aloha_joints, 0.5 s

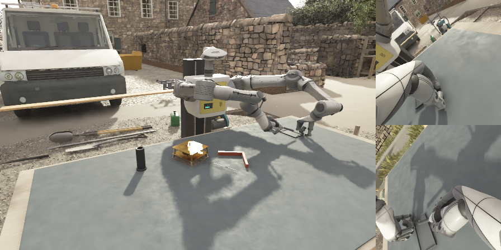R joints 97 32 -85 106 -126 50 -2, 561 181 71, 11 92 -38, 69 -35 -63, 20, tips 15 28 133, 26 64 136, 7 63 135, -11 47 60. L joints 92 55 -113 57 -53 104 8, 611 357 5, 0 -1 -100, 100 -4 0, 1, tips 18 -38 122, 19 -64 124, 7 -47 80, -11 -44 71. Torso joints 505. Base. Camera 1468 -893 549, -84 43 -33, 46 89 -1
[1.604, 0.956, -1.979, 1.000, -0.923, 1.822, 0.146, 0.01, 0.018, -0.038, 0.122, 0.019, -0.064, 0.124, 0.007, -0.047, 0.080, -0.011, -0.044, 0.071, 1.686, 0.567, -1.489, 1.844, -2.199, 0.866, -0.032, 0.19, 0.015, 0.028, 0.133, 0.026, 0.064, 0.136, 0.007, 0.063, 0.135, -0.011, 0.047, 0.060, 0.505, 0.000, 0.000, 0.000]

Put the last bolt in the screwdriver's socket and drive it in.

[1.604, 0.956, -1.979, 1.000, -0.923, 1.823, 0.146, 0.01, 0.017, -0.038, 0.122, 0.019, -0.063, 0.123, 0.006, -0.047, 0.080, -0.011, -0.044, 0.071, 1.642, 0.552, -1.497, 1.832, -2.253, 0.845, -0.025, 0.05, 0.006, 0.054, 0.125, 0.023, 0.047, 0.129, 0.007, 0.056, 0.132, -0.011, 0.046, 0.060, 0.505, 0.000, 0.000, 0.000]
